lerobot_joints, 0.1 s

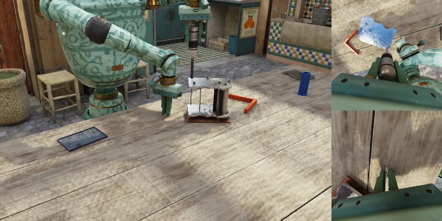R joints 88 -10 -118 69 109 -78 172, 440 68 15, 3 -8 -100, -92 -39 0, 9. L joints 109 40 -87 105 141 -120 77, 471 171 306, 1 0 -100, -50 -87 0, 35. Torso joints 306. Base. Camera 1385 -598 553, -74 52 -42, 57 82 0
{"right_j1.pos": 88.0, "right_j2.pos": -9.7, "right_j3.pos": -117.7, "right_j4.pos": 69.3, "right_j5.pos": 108.6, "right_j6.pos": -78.5, "right_j7.pos": 171.9, "right_grip.pos": 8, "left_j1.pos": 108.6, "left_j2.pos": 40.0, "left_j3.pos": -86.7, "left_j4.pos": 104.8, "left_j5.pos": 140.6, "left_j6.pos": -119.9, "left_j7.pos": 77.0, "left_grip.pos": 32, "t1.pos": 305.6, "forward.pos": 0.0, "left.pos": 0.0, "turn_left.pos": 0.0}

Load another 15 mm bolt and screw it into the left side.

{"right_j1.pos": 87.7, "right_j2.pos": -9.8, "right_j3.pos": -117.7, "right_j4.pos": 68.8, "right_j5.pos": 108.4, "right_j6.pos": -78.3, "right_j7.pos": 171.6, "right_grip.pos": 9, "left_j1.pos": 107.9, "left_j2.pos": 40.1, "left_j3.pos": -86.7, "left_j4.pos": 104.9, "left_j5.pos": 140.2, "left_j6.pos": -119.6, "left_j7.pos": 76.7, "left_grip.pos": 0, "t1.pos": 305.4, "forward.pos": 0.0, "left.pos": -0.1, "turn_left.pos": 0.0}
